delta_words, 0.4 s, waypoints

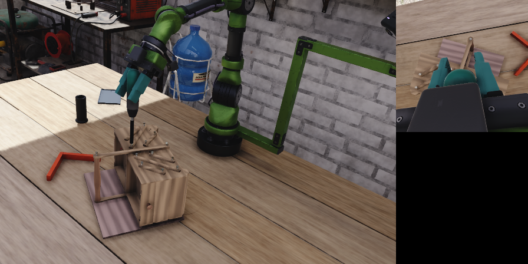R -136 386 850, -38 79 -49, -78 1 63, 37. Camera 708, 6 49 87, 99 -12 0

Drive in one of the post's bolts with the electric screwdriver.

R left 1 down 6 tipaway 0 close 10
